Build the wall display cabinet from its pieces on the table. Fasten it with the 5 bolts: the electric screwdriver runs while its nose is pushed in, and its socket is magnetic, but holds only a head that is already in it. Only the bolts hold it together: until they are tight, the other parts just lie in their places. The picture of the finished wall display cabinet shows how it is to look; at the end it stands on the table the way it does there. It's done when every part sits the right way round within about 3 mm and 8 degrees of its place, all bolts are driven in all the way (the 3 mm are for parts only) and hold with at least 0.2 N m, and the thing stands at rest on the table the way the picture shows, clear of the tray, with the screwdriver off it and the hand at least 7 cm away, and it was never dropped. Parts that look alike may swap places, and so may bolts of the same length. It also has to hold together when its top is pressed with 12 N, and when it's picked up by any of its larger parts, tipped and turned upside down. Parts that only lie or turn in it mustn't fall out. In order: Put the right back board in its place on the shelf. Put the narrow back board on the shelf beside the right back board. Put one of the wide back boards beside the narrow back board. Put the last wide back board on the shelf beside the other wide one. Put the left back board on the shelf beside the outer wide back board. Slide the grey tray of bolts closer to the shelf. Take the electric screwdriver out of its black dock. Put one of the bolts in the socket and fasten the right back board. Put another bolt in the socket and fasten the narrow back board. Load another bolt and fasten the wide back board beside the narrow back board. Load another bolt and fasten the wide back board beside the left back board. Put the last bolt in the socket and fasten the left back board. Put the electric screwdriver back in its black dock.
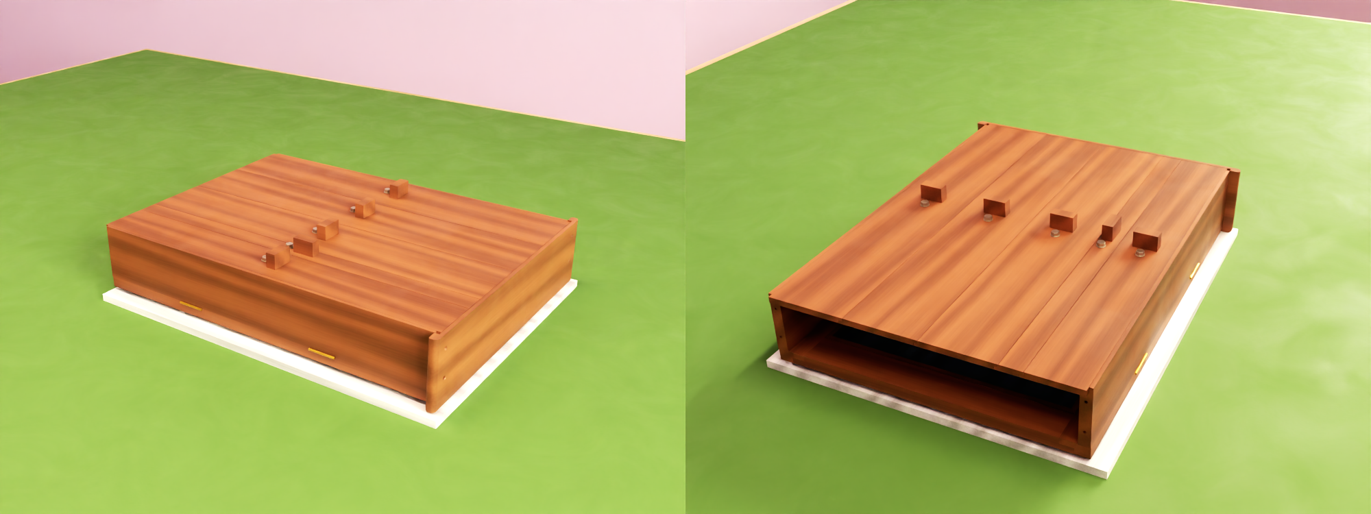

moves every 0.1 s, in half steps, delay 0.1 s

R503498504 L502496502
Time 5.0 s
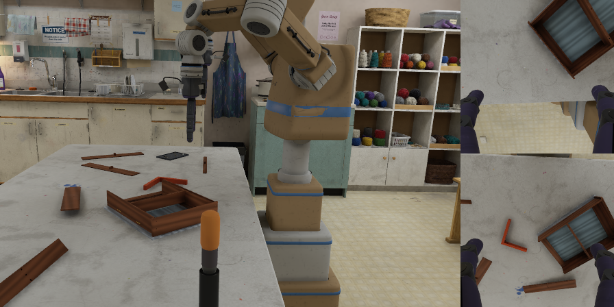C513 R474527618500600500504500400126t500426646i500574647e505455667 L475549527499600500495500600126t500575646i500426647e519472499

hold
hold
L503498504
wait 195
B500501502
B502506510
B504515524
B505524539
R503498493 B506533552
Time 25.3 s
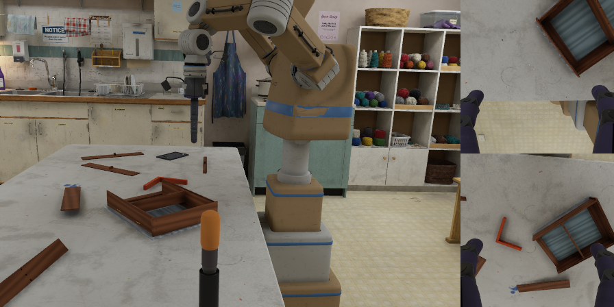C513 R474527611500600500508500400126t500426646i500574647e503455662 L479548519499600500490500599126t500575646i500426647e523472495

B508539562
B508544570
B508546574
B508545572
B508543568
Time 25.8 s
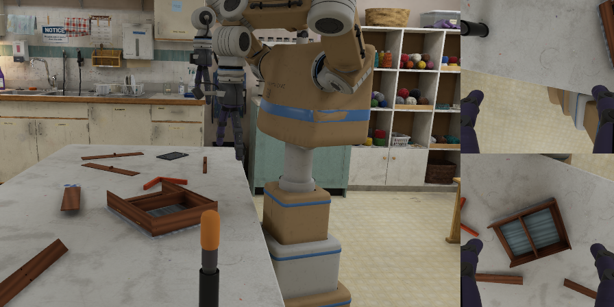C513 R477527566500600501532501405126t500426646i500574647e493455626 L504549478499600500466499594126t500575646i500426647e552472467

B508540562
B507534553
B505524539
B503515524
B502507511
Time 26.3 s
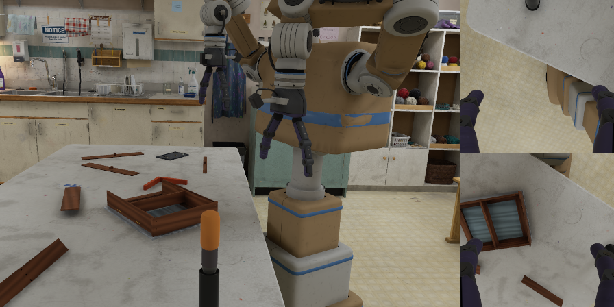C513 R487527533499600501550501413126t500426646i500574647e491455592 L531549452499600500449499586126t500575646i500426647e581472449

B505506512
B510512523
B516520538
B522527552
B526533563
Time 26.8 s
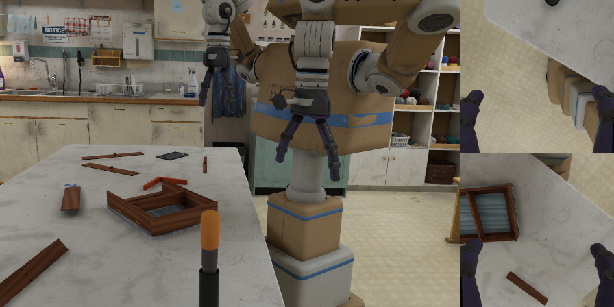C513 R490527518500600500557500418126t500426646i500574647e490455578 L541548442500600500441500581126t500575646i500426647e591472443

B528537570
B529538572
B529538571
B527536568
B525532561
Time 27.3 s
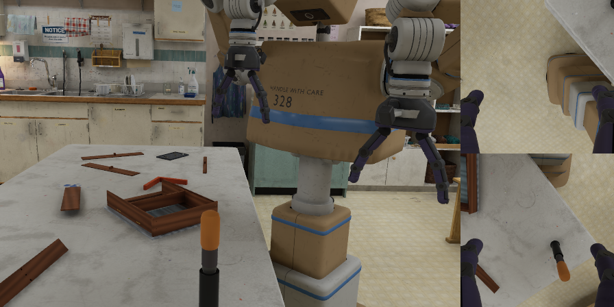C513 R507527476499600500576501435126t500426646i500574647e491455535 L575549415499600500423499563126t500575646i500426647e623472430

B521527551
B515519537
B509511521
hold
hold
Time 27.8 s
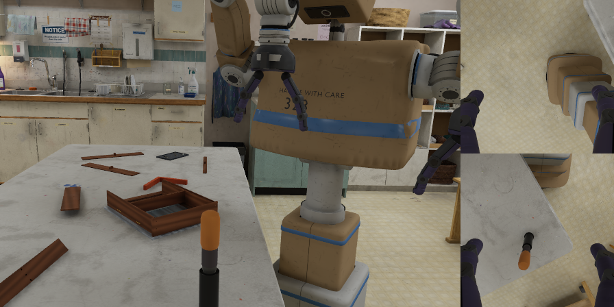C513 R520526455499600500585501447126t500426646i500574647e496455509 L596549404499600500414499552126t500575646i500426647e644472426

hold
hold
hold
hold
hold
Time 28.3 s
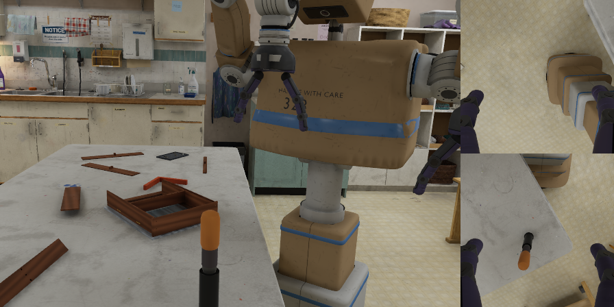C513 R520527455499600500585501447126t500426646i500574647e497455508 L596549404499600500414499552126t500575646i500426647e644472425

hold
hold
hold
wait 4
R499500504 L499498504
R499508504e501518492 L499506504
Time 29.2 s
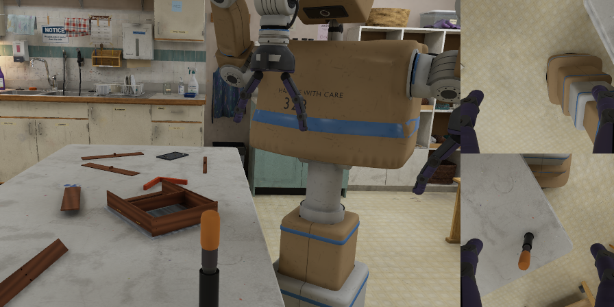C513 R520527455499600500585500447126t500426646i500574647e497455508 L596549404499600500414500552126t500575646i500426647e644472425

R499520504e498536486 L501520504
R499534504e498552486 L500534502e498538498
R501546504e500562486 L498544502e495548497
R501554504e500570488 L499552504e495558497
R499560504e500574490 L501560504e497566496
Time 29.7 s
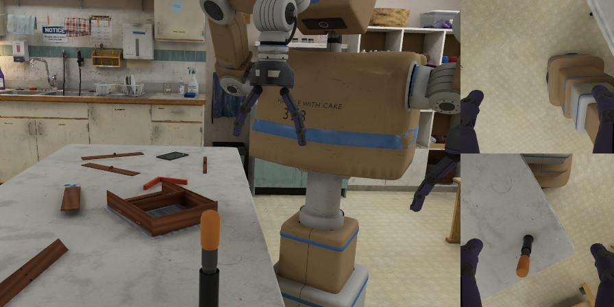C513 R520536455500600500585500447126t500426646i500574647e495465506 L596558404499600500414500552126t500575646i500426647e644479425

R499566504e501576496 L501566504e498572498
R499568504e504576501 L499566504e496572501
R499566506e507578505 L499564504e495572505
R499560506e509576509 L500558502e495568509
R499552504e512572512 L500550502e496564511
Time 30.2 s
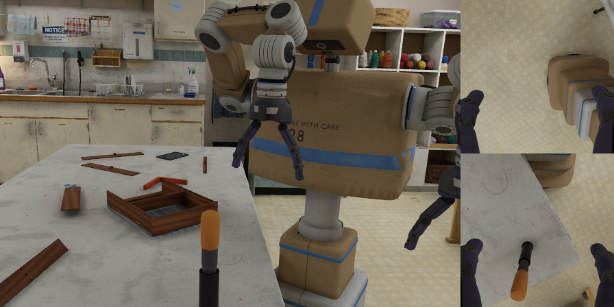C513 R520553455499600501585501447126t500426646i500574647e492481502 L596576405500600500414500552126t500575646i500426647e644496423

R499542504e514562514 L499540504e494552513
R499528506e517550516 L499528504e494540515
R499516506e517536516 L499514504e494526515
Re514522514 Le494514513
hold
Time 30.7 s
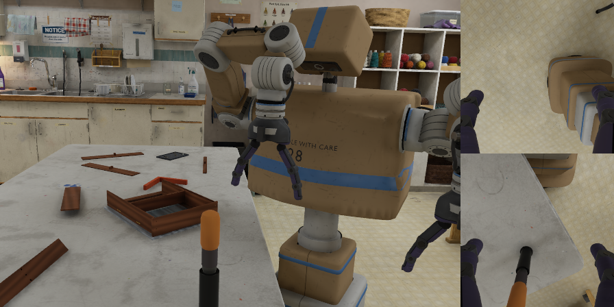C513 R520562455499600500585501447126t500426646i500574647e492493503 L596584404499600500414499552126t500575646i500426647e645507423

hold
hold
hold
hold
hold
hold
